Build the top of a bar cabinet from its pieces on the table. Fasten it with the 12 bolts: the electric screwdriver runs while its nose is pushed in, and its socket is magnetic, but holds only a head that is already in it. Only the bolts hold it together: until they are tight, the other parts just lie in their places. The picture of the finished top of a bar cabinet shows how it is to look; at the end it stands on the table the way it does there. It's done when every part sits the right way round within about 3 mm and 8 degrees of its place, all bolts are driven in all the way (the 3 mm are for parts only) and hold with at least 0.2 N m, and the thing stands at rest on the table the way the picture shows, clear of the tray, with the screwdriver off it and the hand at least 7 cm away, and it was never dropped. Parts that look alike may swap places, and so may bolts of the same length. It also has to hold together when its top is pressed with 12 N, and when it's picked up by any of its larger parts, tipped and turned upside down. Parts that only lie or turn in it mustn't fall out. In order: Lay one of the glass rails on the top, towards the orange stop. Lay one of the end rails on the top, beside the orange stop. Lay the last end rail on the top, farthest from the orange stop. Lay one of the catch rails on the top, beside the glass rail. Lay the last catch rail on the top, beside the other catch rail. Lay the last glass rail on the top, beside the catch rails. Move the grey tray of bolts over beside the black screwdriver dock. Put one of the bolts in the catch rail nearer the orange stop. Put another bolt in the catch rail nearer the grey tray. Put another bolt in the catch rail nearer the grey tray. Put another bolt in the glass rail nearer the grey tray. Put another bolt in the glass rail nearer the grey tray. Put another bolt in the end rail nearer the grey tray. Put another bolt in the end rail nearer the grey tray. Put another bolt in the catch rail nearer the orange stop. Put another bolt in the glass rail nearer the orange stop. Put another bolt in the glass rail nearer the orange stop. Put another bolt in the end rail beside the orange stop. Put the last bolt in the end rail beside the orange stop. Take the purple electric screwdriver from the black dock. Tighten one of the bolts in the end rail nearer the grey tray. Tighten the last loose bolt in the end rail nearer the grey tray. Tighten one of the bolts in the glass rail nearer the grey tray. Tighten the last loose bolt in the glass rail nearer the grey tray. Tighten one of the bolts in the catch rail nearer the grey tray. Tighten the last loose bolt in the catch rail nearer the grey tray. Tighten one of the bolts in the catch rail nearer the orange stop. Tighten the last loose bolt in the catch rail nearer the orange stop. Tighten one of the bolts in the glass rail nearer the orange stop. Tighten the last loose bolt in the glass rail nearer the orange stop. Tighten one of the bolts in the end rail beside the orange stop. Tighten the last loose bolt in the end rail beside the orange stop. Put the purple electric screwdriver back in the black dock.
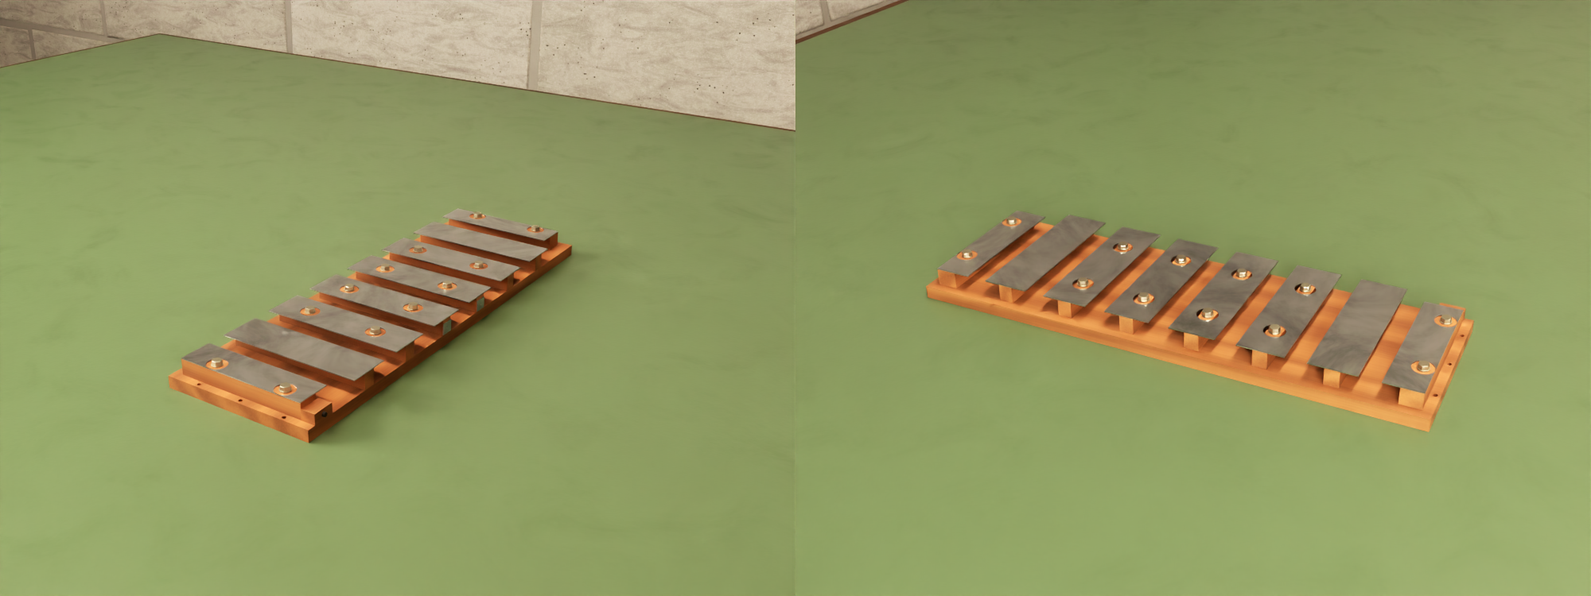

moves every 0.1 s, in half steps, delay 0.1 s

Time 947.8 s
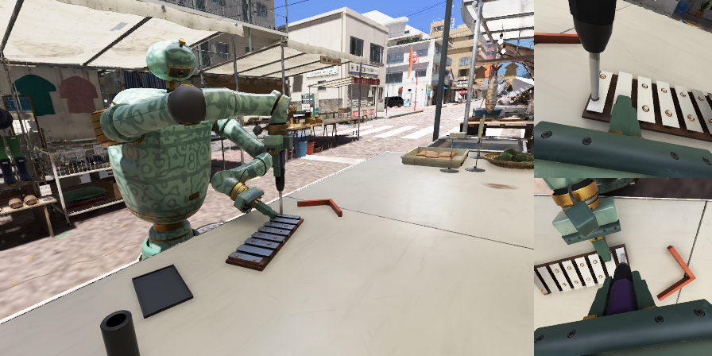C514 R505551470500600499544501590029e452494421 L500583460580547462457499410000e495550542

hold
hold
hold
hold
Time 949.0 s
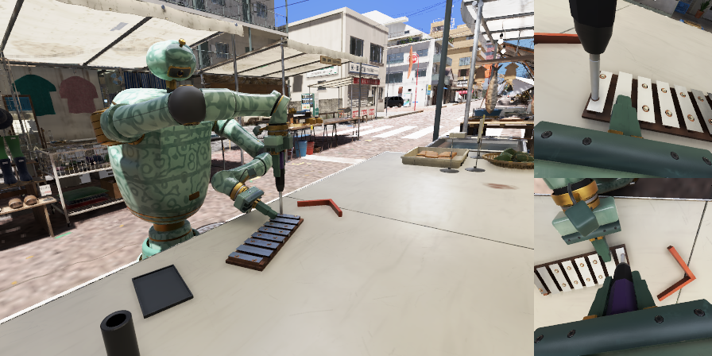C514 R505552470500600499544501590029e452494421 L500583460580547462457499410000e495550542

R502510499
hold
hold
hold
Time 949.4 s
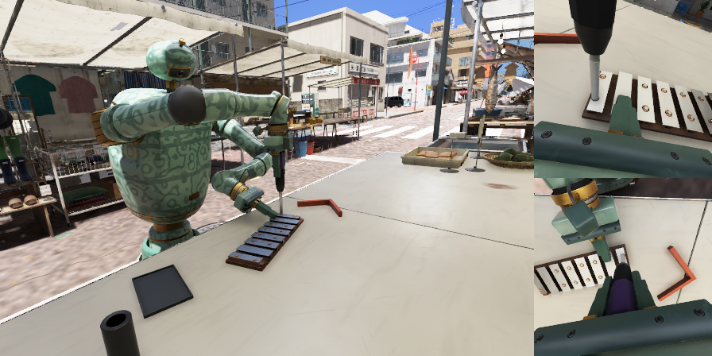C514 R505552470500600499544501590029e452494421 L500583460580547462457499410000e495550542

hold
hold
hold
hold
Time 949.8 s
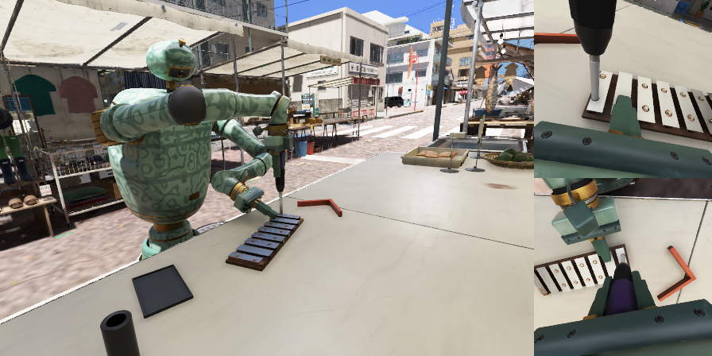C514 R505552470500600499544501590029e452494421 L500583460580547462457499410000e495550542

R502510499
hold
hold
hold
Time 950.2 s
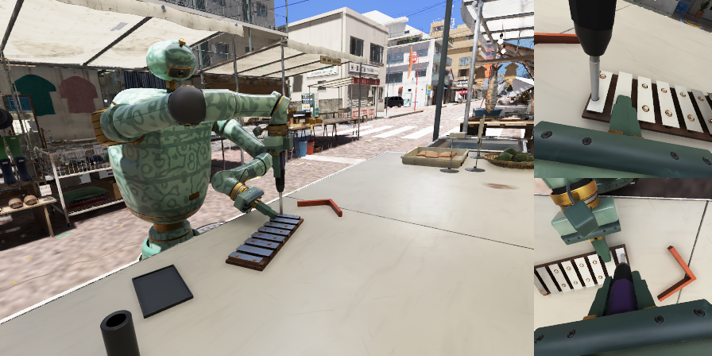C514 R505552470500600499544501590029e452494421 L500583460580547462457499410000e495550542

hold
hold
hold
hold
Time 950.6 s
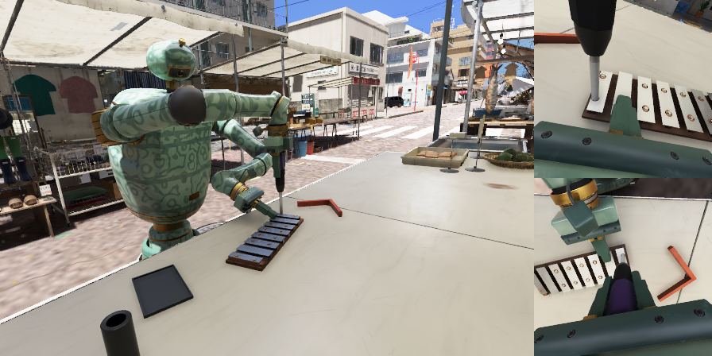C514 R505552470500600499544501590029e452494421 L500583460580547462457499410000e495550542

hold
R502510499
hold
R502508499
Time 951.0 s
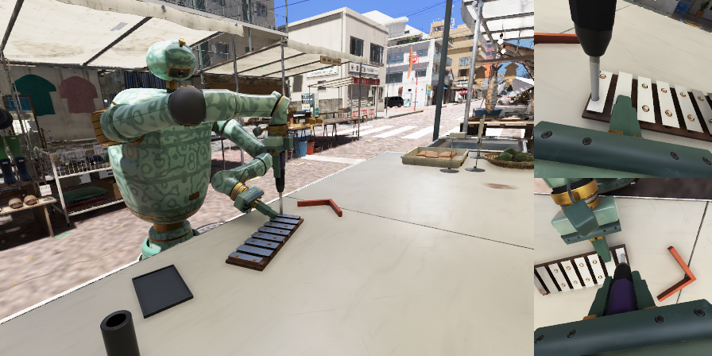C514 R505552470500600499544501590029e452494421 L500583460580547462457499410000e495550542

hold
hold
R502510499
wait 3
R502508499
hold
hold
Re495458509
hold
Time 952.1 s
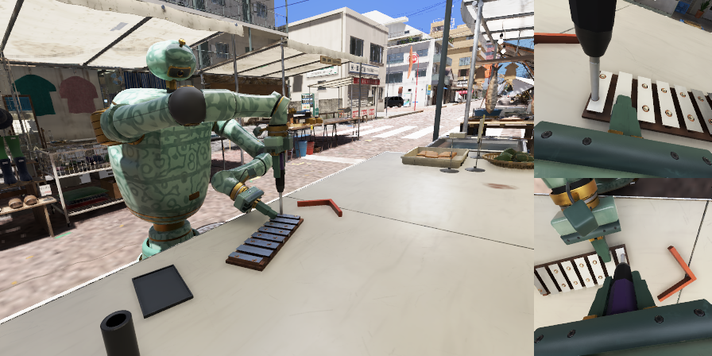C514 R505553470500600499544501590028e451490422 L500583460580547462457499410000e495549542

hold
hold
hold
hold
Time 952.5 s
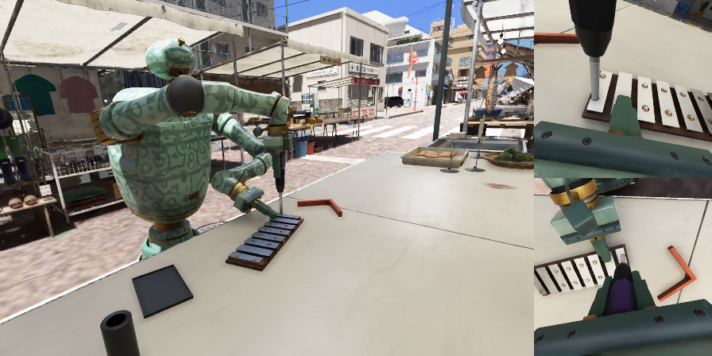C514 R505553470500600499544501590029e451489423 L500583460580547462457499410000e495549542

hold
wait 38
R502506499502498499500
R502502499502496499500
R504496499501496502500
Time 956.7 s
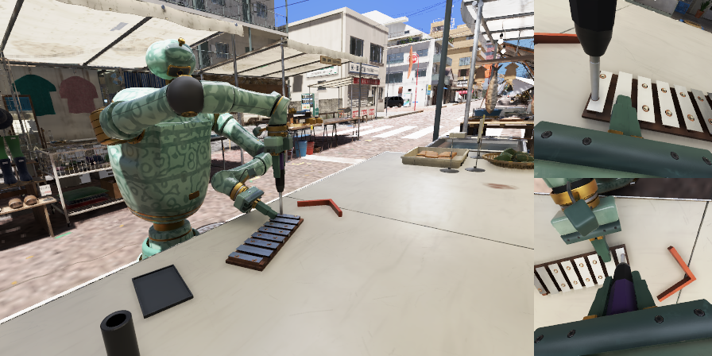C514 R505552470500600499543500590029e451488422 L500583460580547462457499410000e495549542

R504490499501496502500
R502480499502496499500
R502462499
R500456496500498500500
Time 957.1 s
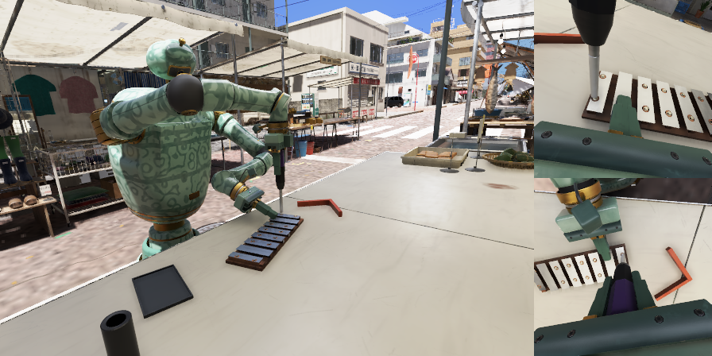C514 R505547470500600500541500591029e450486422 L500583460580547462457499410000e495549542

R493458483 L499520503
R487460467 L499514503
R478468449500498500500 L499506503
R470478434 L497494503
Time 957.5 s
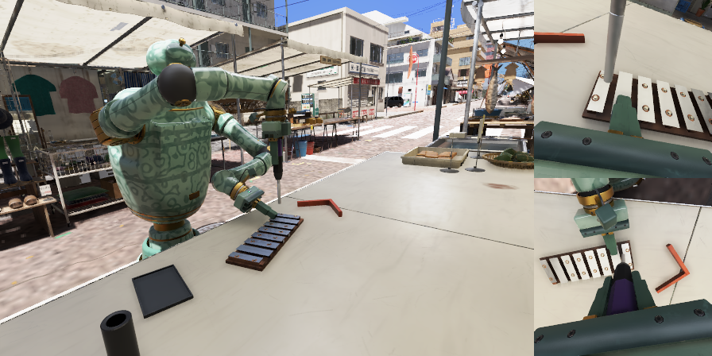C514 R503540464500600500540500592029e448482420 L500583460579548462457500410000e495549542

R465486421498496501500 L491478506
R459488413 L482462509
R459488411501496502500 L471458514
R460488408 L464458518
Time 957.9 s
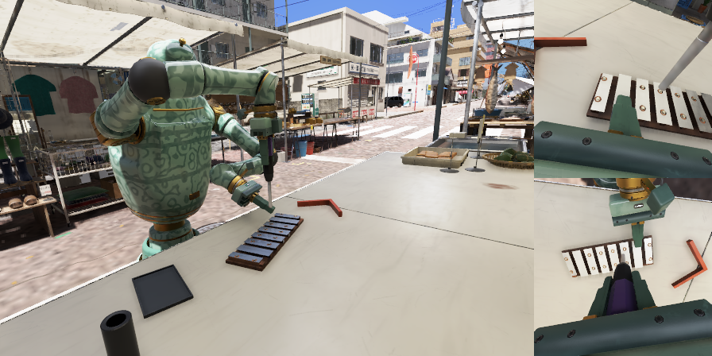C514 R495537447500600500538500593029e437480407 L498578462578550462457500410000e495550542

R460490408498496501500 L461456522
R456490410 L465456527499498503500
R457492412498498501500 L480460536496494506500
R457494412501496502500 L497466546492490512500
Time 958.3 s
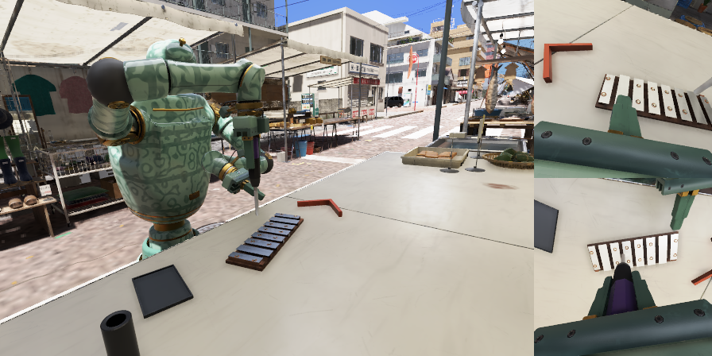C514 R485534424500600499535500594029e419482393 L490567468577552463458497409000e488558545

R455494412501496502500 L520474561488486520500
R455494412498496501500 L536480574486482525500
R459494413 L545484581485480527500
R462492414498498501500 L552488583486476529500e496520566
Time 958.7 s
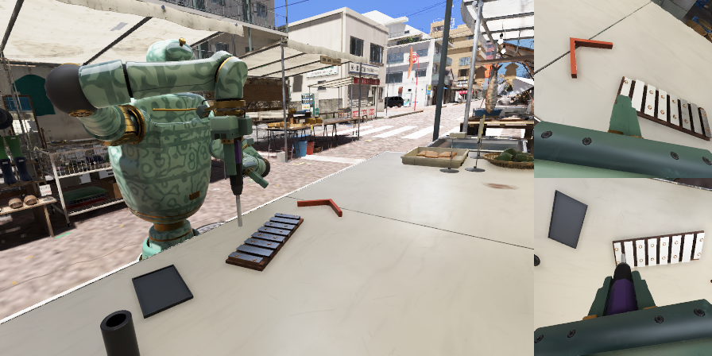C514 R476533407500600500532500595029e409484387 L495562481572561465469483406000e486563554

R463492411500496500500 L552490583486474529500
R463492411500496500500 L552492583488474529500
R459490413498496501500 L550492583488474529500e498498561
R459490411 L551494585488474529500e532464582
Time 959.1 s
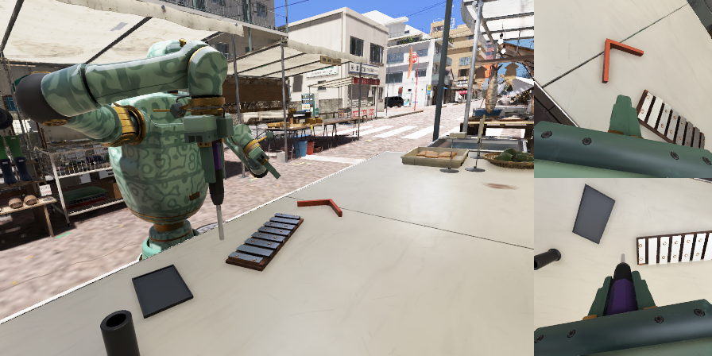C514 R468532388500600500530500595029e398488383 L506560499562573470491469405000e484567568

R460492410498498501500 L552498587489472528500e549434603
R462494410498496501500 L550500588491470527500e539428609
R460492410 L552502587491470527500
R457490412500496500500 L550504583491470527500
